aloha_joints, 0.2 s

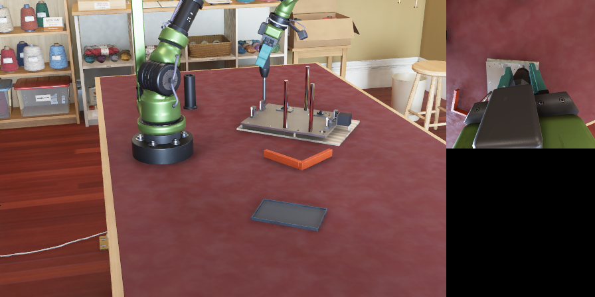R joints -35 31 -12 81 -125 -102 76, 355 248 183, -34 16 -93, 44 90 -1, 37. Camera -162 -1522 617, 20 91 -37, 98 -22 -1
[-0.606, 0.536, -0.213, 1.410, -2.184, -1.789, 1.332, 0.39]

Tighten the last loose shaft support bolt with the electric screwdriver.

[-0.604, 0.537, -0.214, 1.418, -2.185, -1.773, 1.320, 0.22]
